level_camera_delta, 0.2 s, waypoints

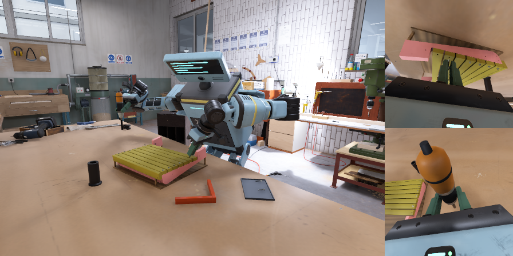R -402 166 1209, -41 57 -71, -87 0 50, 35. L -5 297 865, -41 86 30, -61 -2 -79, 6. Base. Camera 1153, 0 22 98, 100 0 0

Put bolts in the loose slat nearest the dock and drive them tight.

R500499500500500500465 L500502500500500500494
